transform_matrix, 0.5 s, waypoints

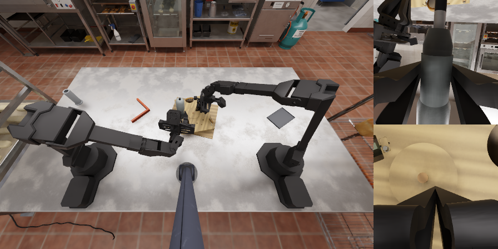R 354 -63 812, 3 34 -94, 100 -9 0, 0. L 246 26 941, 97 -17 -18, 17 99 -1, 29. Head 0 60. Camera -93 0 1412, 50 0 -87, 0 -100 0
right matrix: 0.087 0.996 0.031 0.354 0.935 -0.092 0.344 -0.063 0.345 -0.001 -0.939 0.812; gripper: 0.000
left matrix: -0.180 0.168 0.969 0.246 0.019 0.986 -0.167 0.026 -0.984 -0.011 -0.180 0.941; gripper: 0.029
head: 0.001 1.046

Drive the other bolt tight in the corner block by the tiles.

right matrix: 0.087 0.996 0.030 0.354 0.935 -0.092 0.343 -0.063 0.345 -0.002 -0.939 0.812
left matrix: -0.180 0.168 0.969 0.246 0.019 0.986 -0.167 0.025 -0.984 -0.011 -0.180 0.945; gripper: 0.019
